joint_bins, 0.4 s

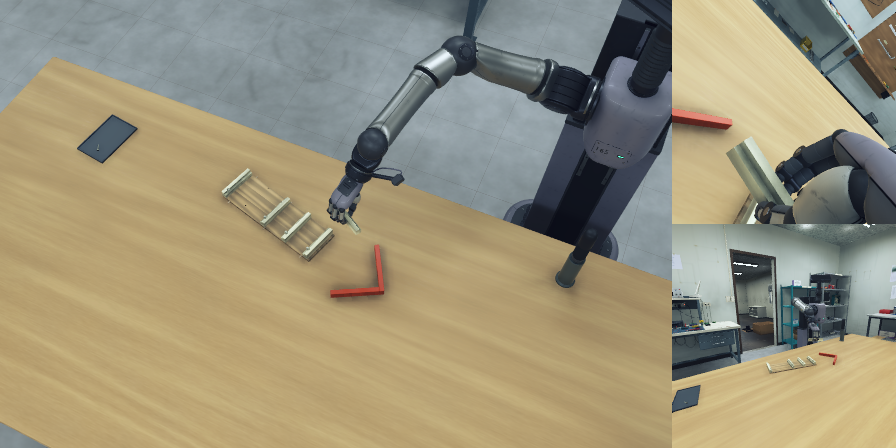R joints 145 61 9 71 -61 -36 7, 541 -509 145, 1 0 -100, 95 -30 1, 11, tips 12 27 104, 17 51 105, 4 49 105, -10 46 102. Torso joints 682. Base. Camera 1352 -113 1552, -47 -25 -85, -45 89 -1

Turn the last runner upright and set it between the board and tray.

130 128 127 130 127 128 129 0 128 128 128 128 128 128 128 128 128 128 128 128 128 110 48 128
